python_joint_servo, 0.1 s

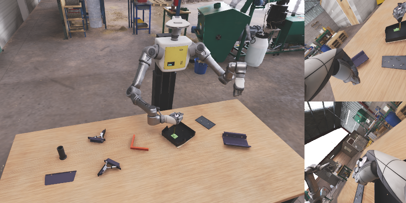R joints 27 34 -15 81 126 -61 10, 631 -132 944, -39 92 3, 92 39 3, 0, tips 22 61 117, 21 38 77, 6 37 76, -10 33 70. L joints 30 40 -2 121 52 -100 11, 613 324 1018, 0 0 -100, -90 43 0, 0, tips 19 -45 122, 20 -54 123, 7 -48 70, -11 -46 62. Torso joints 731. Base. Camera 1674 -729 1892, -77 26 -58, 29 95 4
right.servo_j([0.474, 0.596, -0.261, 1.422, 2.204, -1.063, 0.170])
right.gripper.move(0.000)
right.move_thumb(0.022, 0.061, 0.117)
right.move_index(0.021, 0.038, 0.077)
right.move_middle(0.006, 0.037, 0.076)
right.move_ring(-0.010, 0.033, 0.070)
left.servo_j([0.516, 0.700, -0.026, 2.104, 0.907, -1.746, 0.188])
left.gripper.move(0.000)
left.move_thumb(0.019, -0.045, 0.122)
left.move_index(0.020, -0.054, 0.123)
left.move_middle(0.007, -0.048, 0.070)
left.move_ring(-0.011, -0.046, 0.062)
torso.move(0.731)
base.move(0.000, 0.000, 0.000)

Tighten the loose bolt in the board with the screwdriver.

right.servo_j([0.472, 0.591, -0.259, 1.413, 2.209, -1.068, 0.167])
right.move_thumb(0.024, 0.071, 0.111)
right.move_index(0.023, 0.048, 0.059)
right.move_middle(0.005, 0.048, 0.062)
right.move_ring(-0.011, 0.046, 0.059)
left.servo_j([0.517, 0.700, -0.027, 2.103, 0.907, -1.746, 0.188])
left.move_thumb(0.019, -0.049, 0.121)
left.move_index(0.021, -0.051, 0.121)
left.move_ring(-0.011, -0.046, 0.061)
